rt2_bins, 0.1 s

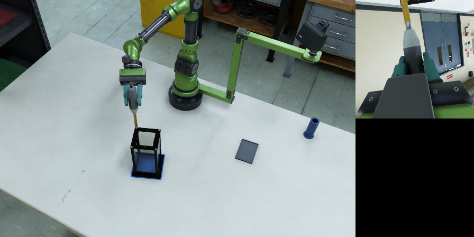R 410 -19 351, 78 45 -42, -50 87 0, 37. Camera 1149 536 1326, -58 -29 -76, -46 89 1

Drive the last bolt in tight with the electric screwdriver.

0 128 128 129 128 128 128 183
